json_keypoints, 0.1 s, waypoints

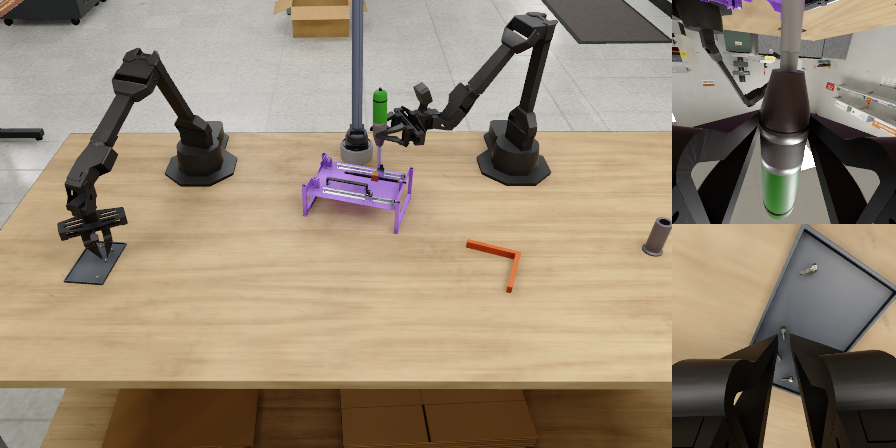R 477 -628 27, 0 0 -100, 42 -91 0, 11. L 207 47 208, 33 -94 4, 94 33 0, 36. Camera 1519 -42 956, -78 -1 -63, -1 100 -1
{"right": {"points": [477.7, -628.1, 146.8, 471.0, -614.4, 26.8, 483.9, -642.2, 26.8]}, "left": {"points": [167.4, 160.2, 203.6, 233.3, 56.2, 208.5, 180.2, 37.7, 208.3]}}

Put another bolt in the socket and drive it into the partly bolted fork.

{"right": {"points": [477.7, -628.0, 147.2, 470.3, -614.5, 27.2, 483.4, -642.3, 27.2]}, "left": {"points": [167.1, 160.0, 204.5, 228.5, 54.4, 208.8, 184.6, 39.1, 208.5]}}
